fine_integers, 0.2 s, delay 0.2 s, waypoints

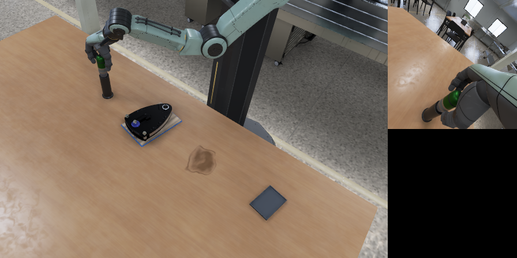R -212 -636 180, 0 0 -100, -94 -34 0, 54, tips 20 20 149, 31 93 150, 8 93 150, -14 48 80. Base. Camera 795 -870 998, -52 37 -77, 50 86 7
-21186,-63551,17977,-25715,18046,38,5387,1961,1971,14864,3062,9279,15002,821,9257,14953,-1357,4839,7992,0,0,0

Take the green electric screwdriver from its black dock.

-21191,-63569,17278,-25734,18057,9,5355,1938,2042,14881,3059,9177,15003,821,9210,14952,-1358,4843,8024,-23,1,-1
